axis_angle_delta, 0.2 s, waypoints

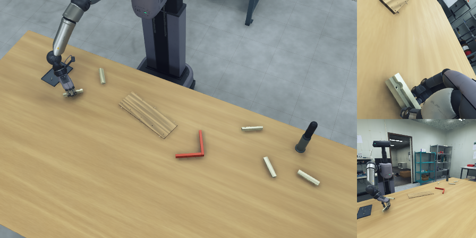R 629 -149 20, 0 1 -100, 58 82 1, 11, tips 13 26 105, 18 50 106, 3 48 105, -11 44 102. Base. Camera 1412 829 1552, -48 -23 -85, -42 91 -1

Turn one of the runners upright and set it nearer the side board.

position: -1.2 0.9 2.4; rotation: 0.01 0.01 -1.00 6.5; gripper: 0.0; thumb: -0.2 1.2 -0.4; index: -0.1 -0.7 -0.2; middle: 0.0 -0.1 -0.1; ring: 0.0 -0.3 -0.1
